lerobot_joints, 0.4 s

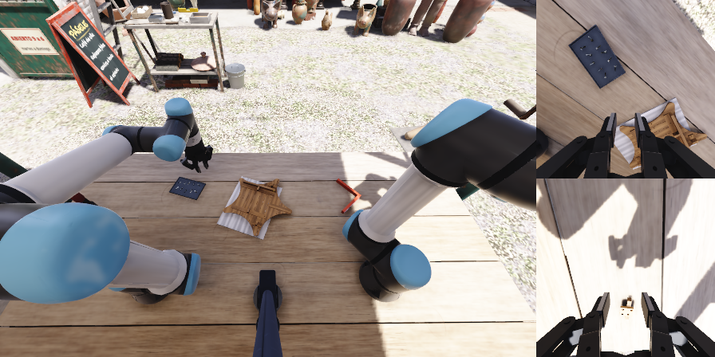R joints -54 6 124 130 89 -139, 433 -701 93, 1 1 -100, 100 -9 1, 44. L joints 2 -7 121 114 90 -137, 460 270 190, 0 1 -100, 65 -76 -1, 26. Camera -87 -1 855, 59 0 -81, -1 -100 0
{"right_j1.pos": -54.2, "right_j2.pos": 5.9, "right_j3.pos": 124.0, "right_j4.pos": 129.9, "right_j5.pos": 89.1, "right_j6.pos": -139.1, "right_grip.pos": 51, "left_j1.pos": 2.5, "left_j2.pos": -7.4, "left_j3.pos": 120.7, "left_j4.pos": 113.5, "left_j5.pos": 90.4, "left_j6.pos": -137.1, "left_grip.pos": 30}

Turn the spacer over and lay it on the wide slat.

{"right_j1.pos": -58.9, "right_j2.pos": 11.3, "right_j3.pos": 117.7, "right_j4.pos": 129.4, "right_j5.pos": 89.5, "right_j6.pos": -137.0, "right_grip.pos": 51, "left_j1.pos": 2.5, "left_j2.pos": -7.4, "left_j3.pos": 120.7, "left_j4.pos": 113.5, "left_j5.pos": 90.4, "left_j6.pos": -137.1, "left_grip.pos": 30}
